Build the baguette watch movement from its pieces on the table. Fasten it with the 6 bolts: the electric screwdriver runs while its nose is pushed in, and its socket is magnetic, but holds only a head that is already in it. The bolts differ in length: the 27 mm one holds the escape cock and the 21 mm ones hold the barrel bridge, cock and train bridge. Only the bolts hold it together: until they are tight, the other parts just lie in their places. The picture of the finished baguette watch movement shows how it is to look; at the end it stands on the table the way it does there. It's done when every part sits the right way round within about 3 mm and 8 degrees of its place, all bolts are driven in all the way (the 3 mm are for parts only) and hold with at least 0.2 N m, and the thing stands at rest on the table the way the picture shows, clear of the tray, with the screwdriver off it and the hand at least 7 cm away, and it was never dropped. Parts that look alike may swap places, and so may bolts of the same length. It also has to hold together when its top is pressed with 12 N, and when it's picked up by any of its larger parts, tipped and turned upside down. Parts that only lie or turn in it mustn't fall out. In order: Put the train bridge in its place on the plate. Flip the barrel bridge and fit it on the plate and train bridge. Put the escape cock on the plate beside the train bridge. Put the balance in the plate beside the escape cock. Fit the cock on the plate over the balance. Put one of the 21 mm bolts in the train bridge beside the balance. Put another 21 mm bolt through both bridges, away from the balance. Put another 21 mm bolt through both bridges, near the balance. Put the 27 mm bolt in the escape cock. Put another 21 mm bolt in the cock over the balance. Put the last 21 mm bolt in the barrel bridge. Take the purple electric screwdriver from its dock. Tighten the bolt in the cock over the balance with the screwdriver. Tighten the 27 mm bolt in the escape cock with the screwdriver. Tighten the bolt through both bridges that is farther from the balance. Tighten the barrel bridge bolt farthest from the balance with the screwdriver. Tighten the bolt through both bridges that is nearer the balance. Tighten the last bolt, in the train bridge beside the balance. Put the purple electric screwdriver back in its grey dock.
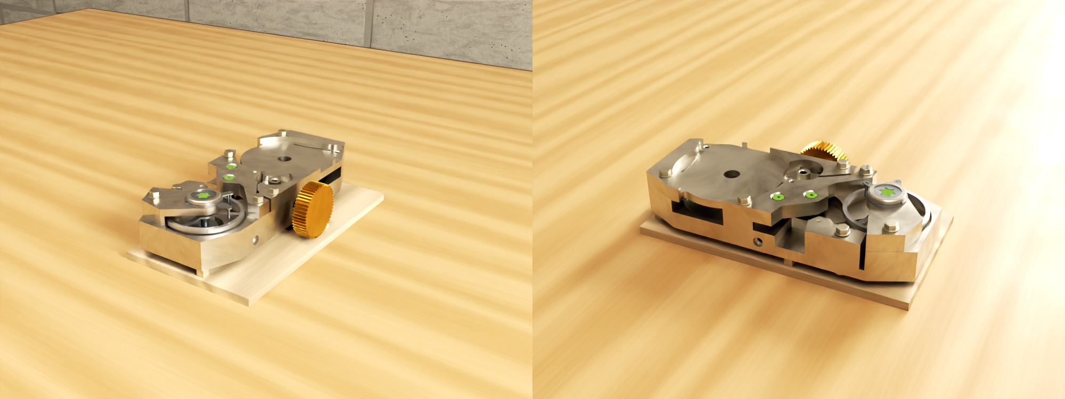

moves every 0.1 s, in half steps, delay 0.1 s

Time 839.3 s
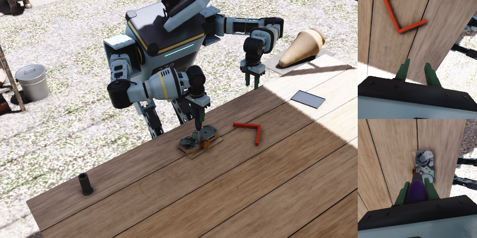C538 R498778600499600500430500572036e422732591 L564779656500600500431500572039e599738723

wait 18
R500508500
R500500500e498492499
R500488500 Le500498500
R500480500e499490502
R493472494
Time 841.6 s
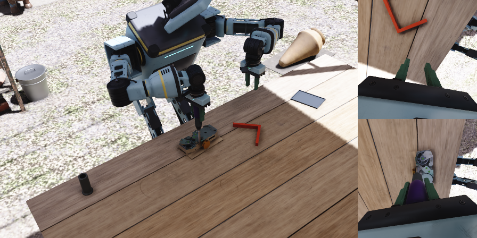C538 R498775599500600500430500572036e422729591 L564778655500600500431500572039e599737723

R482476489
R482478489
R486492492
R493502496
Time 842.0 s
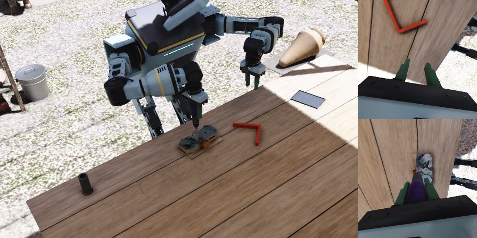C538 R495772597499600500430500572036e419728591 L564779655500600501431499572039e599737723

R499504498
R500502500
hold
hold
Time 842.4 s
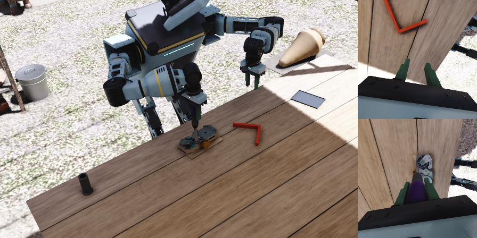C538 R495773597499600500430500572036e419729591 L564779655500600500431500572039e599737723

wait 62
R500500500
R501504498
R499504498
R499504498
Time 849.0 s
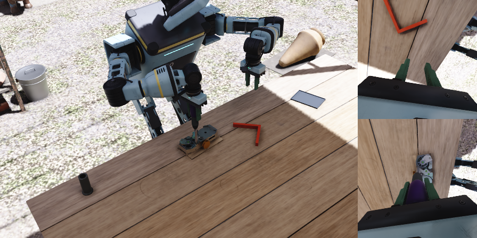C538 R495773597499600500430500572036e419729591 L564779655500600501431499572039e599737723

R500502500
R500502500
R499502502
R499502502
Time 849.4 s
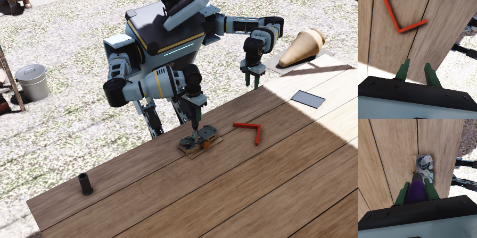C538 R495774597499600500430500572036e419730591 L564779655500600500431499572039e599737723

R500502500
R500504500
R500506500
R500508500
R500510500
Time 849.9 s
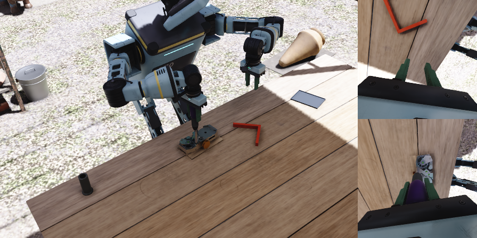C538 R495775597499600500430500572036e419730591 L564779655500600500431500572039e599737723

R500510500
R500512500
R500512500
R502514499
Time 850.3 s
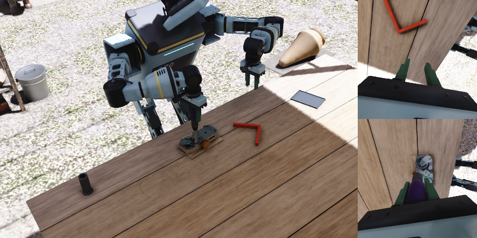C538 R494775597499600500430499572036e419730591 L564779656500600500431500572039e599737723

R501514498
R499516498
hold
hold
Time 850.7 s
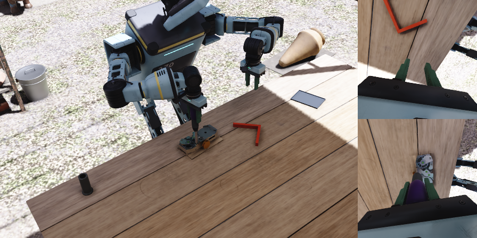C538 R495776597499600500430499572036e419731591 L564779655500600500431500572039e599737723

hold
R498510499
R500512500
hold
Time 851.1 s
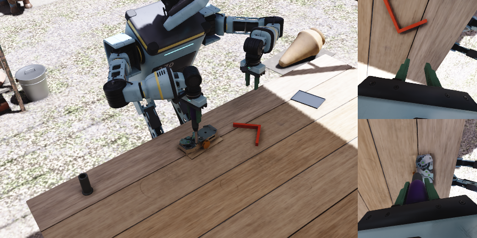C538 R495776597499600500430500572036e419731591 L564779656500600500431500572039e599737723

hold
hold
R499510498
hold
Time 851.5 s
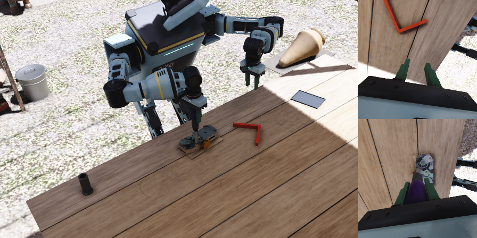C538 R495777597499600500430500572036e419731591 L564779656500600500431500572039e599737723

hold
hold
R501510498
hold
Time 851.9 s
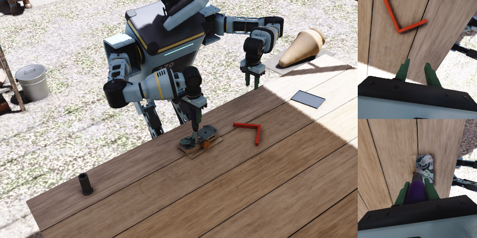C538 R495777597499600500430499572036e419731591 L564779656500600500431500572039e599737723

hold
R499510498
hold
R499510498
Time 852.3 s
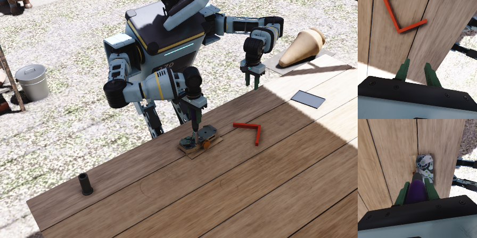C538 R495777597499600500430499572036e419731591 L564779656500600500431500572039e599737723

hold
R499510498
hold
R499512498
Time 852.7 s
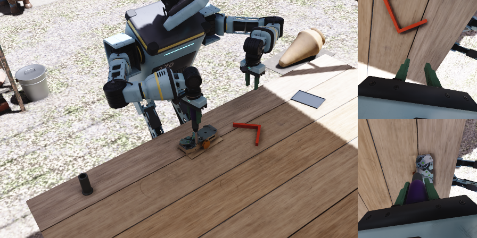C538 R495777597499600500430499572036e419731591 L564779656500600500431500572039e599737723

hold
hold
R501510498
hold
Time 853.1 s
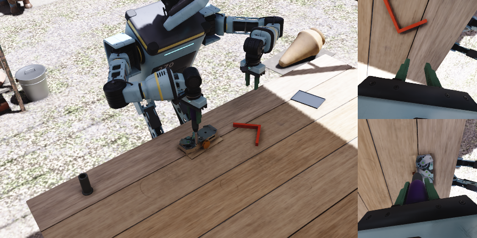C538 R495777597499600500430499572036e419731591 L564779656500600500431500572039e599737723

hold
R499510498
hold
hold
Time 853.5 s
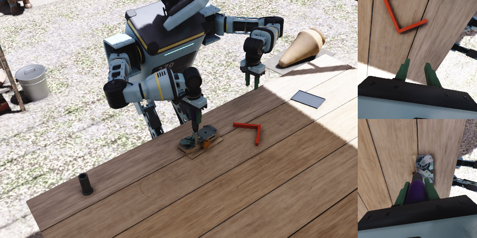C538 R495778597499600500430499572036e419732591 L564779656500600500431500572039e599737723

R499510498
hold
R501512498
hold
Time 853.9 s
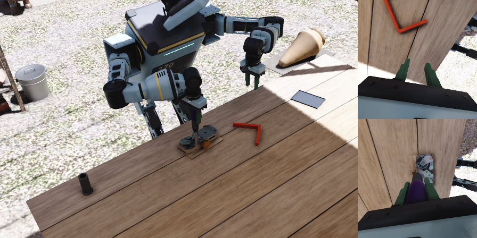C538 R495778597499600500430499572036e419732591 L564779656500600500431500572039e599737723

hold
hold
R498510499
hold
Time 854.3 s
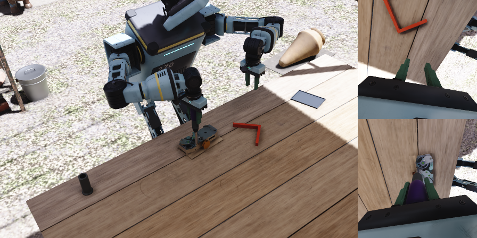C538 R495778597499600500430500571036e419732591 L564779656500600500431500572039e599737723

hold
R499512498
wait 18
R501510498
R498504499
R498494499
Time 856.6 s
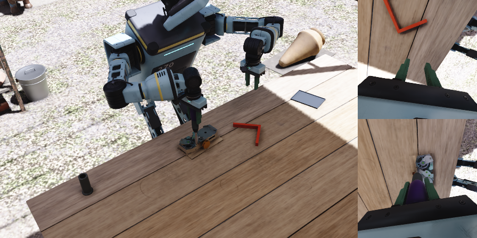C538 R495777597500600500430500572036e418732591 L564779656500600500431500572039e599737723

R499484498
R493472494
R480456488
R463454484
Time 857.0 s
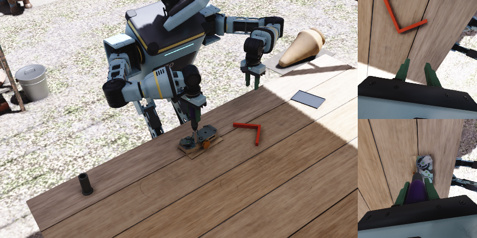C538 R493772596499600500430499572036e417729591 L564779655500600500431499572039e599737723

R443460474
R430464469
R427464470
R425462469
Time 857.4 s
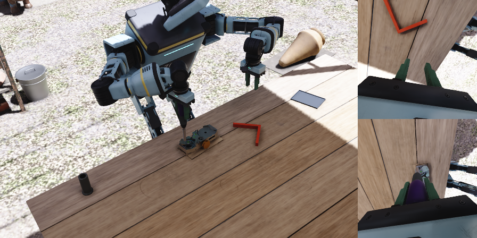C538 R478764589500600500430500572036e404727592 L564779655500600500431499572039e599737723

R420468466
R417474463e429494518
R414482464
R412486464
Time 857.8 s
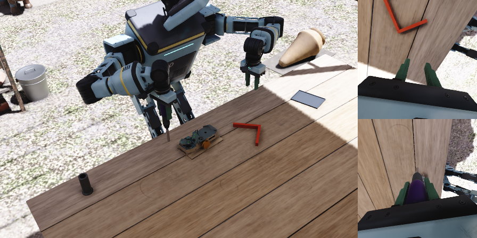C538 R460758581500600500430500572036e388726595 L564779655500600500431500572039e599737723

R411490461
R409494461
R409498461
R408498458
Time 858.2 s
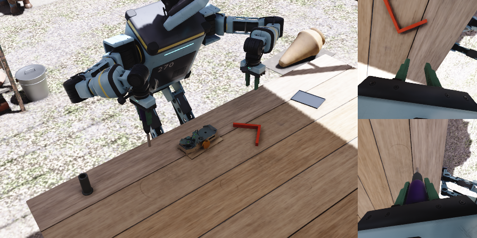C538 R440757572500600500430500572036e374729601 L564779655500600500431499572039e599737723

R409498461
R411498461
R411498461
R411496461
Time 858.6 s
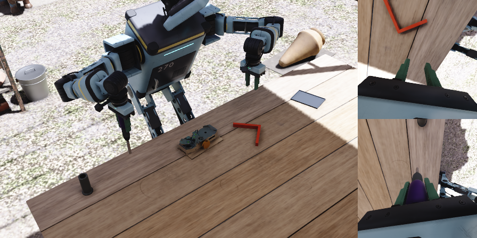C538 R420757563500600500430500572036e364731608 L564779655500600500431499572039e599737723

R411496461
R410498459
R410496459
R410496459
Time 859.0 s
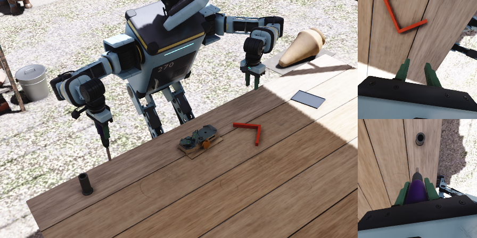C538 R400757554500600500430500572036e359732612 L564779655500600500431499572039e599737723

R411496461
R414500464
R424502467
R443506472
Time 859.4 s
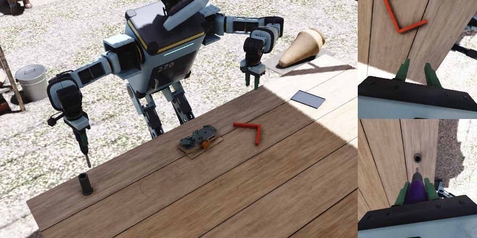C538 R381757546500600500430500572036e357732613 L564779655500600500431500572039e599737723

R467514483
R488518492
R497516497
R502512499
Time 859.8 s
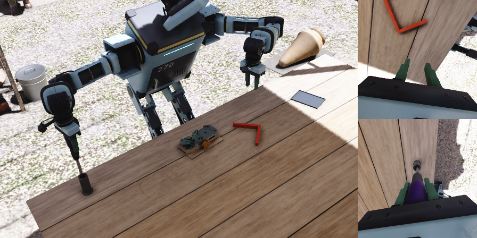C538 R376761544500600500430500572036e357733614 L564779655500600500431499572039e599737723

hold
hold
hold
hold
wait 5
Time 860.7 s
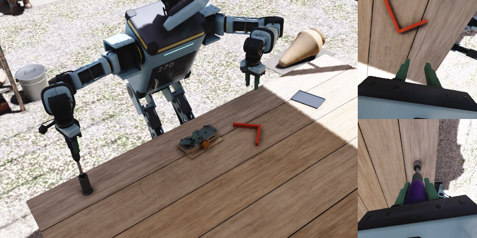C538 R377762544500600500430500572036e357733614 L564779655500600501431499572039e599737723

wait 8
R499500502
R499506502
R500512500501500498500
R500516500
R500516500
